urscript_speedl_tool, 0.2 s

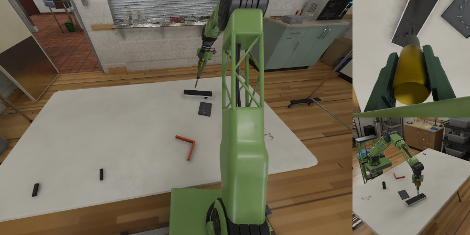R 186 509 955, -12 99 -8, 57 1 -82, 34. Base. Head 2 48. Camera 747, 0 74 67, 100 0 0

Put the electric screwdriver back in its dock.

speedl(in_tool([-0.003, 0.004, 0.001, 0.00, 0.00, 0.00]), a=5)
rq_move(195)
set_base([0.000, 0.000, 0.00])
set_head([0.00, 0.00])
